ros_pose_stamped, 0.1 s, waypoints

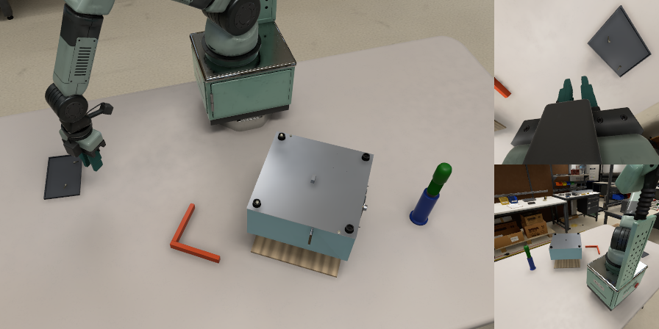R 191 -457 112, -1 1 -100, -70 -71 0, 20. Camera 1046 -285 1085, -60 17 -78, 27 96 0
pose: {position: {x: 0.1915, y: -0.4574, z: 0.1115}, orientation: {x: -0.925, y: 0.379, z: 0.006, w: 0.004}}
gripper: {position: 0.0196}

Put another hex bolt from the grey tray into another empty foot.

pose: {position: {x: 0.1678, y: -0.5218, z: 0.0783}, orientation: {x: -0.933, y: 0.360, z: 0.002, w: 0.000}}
